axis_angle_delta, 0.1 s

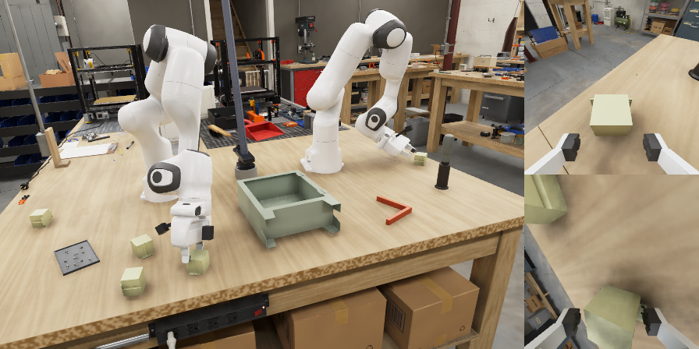R 588 -305 38, 37 -21 -91, -80 42 -42, 67. L 158 741 50, 70 57 -44, 63 -77 0, 68. Camera 1413 -333 582, -89 26 -37, 30 95 -5

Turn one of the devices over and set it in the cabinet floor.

right position: 0.0 0.0 0.0; rotation: -0.03 -0.09 1.00 0.1; gripper: 6.2
left position: 0.0 0.0 0.0; rotation: 0.72 0.52 -0.46 0.1
